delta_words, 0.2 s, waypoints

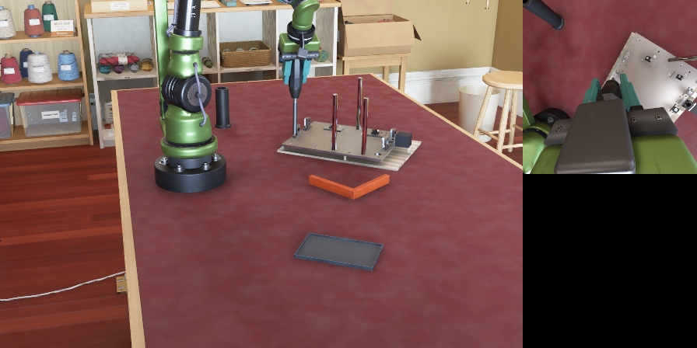R 81 431 1759, -9 92 38, 98 1 21, 37. Camera 617, 0 37 93, 100 1 0

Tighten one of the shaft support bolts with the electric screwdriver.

R down 1 close 16
